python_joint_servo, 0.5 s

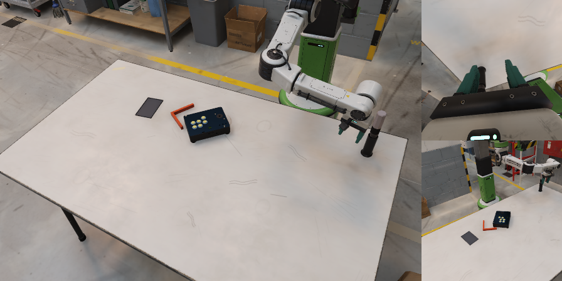R joints 4 85 -98 90 -89 86 97, 668 323 949, -12 -7 -99, -19 -98 9, 58. Torso joints 453. Base. Camera 1655 349 1897, -57 -39 -73, -48 87 -9
arm.servo_j([0.072, 1.476, -1.711, 1.568, -1.554, 1.507, 1.699])
arm.gripper.move(0.058)
torso.move(0.453)
base.move(0.000, 0.000, 0.000)

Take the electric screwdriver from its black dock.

arm.servo_j([-0.089, 1.561, -1.633, 1.711, -1.552, 1.522, 2.480])
torso.move(0.458)
